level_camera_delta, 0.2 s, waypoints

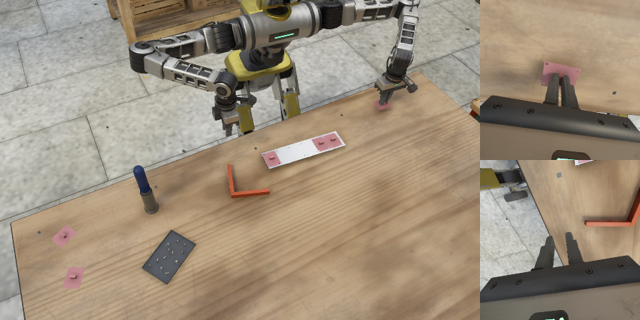R -40 994 876, 0 100 0, 36 0 -93, 22. L 570 1059 1086, 0 100 1, -94 0 -34, 7. Base. Camera 1876, 0 80 60, 100 0 0

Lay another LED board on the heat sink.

R500500500500501499500 L457497470499525500493 B500500500
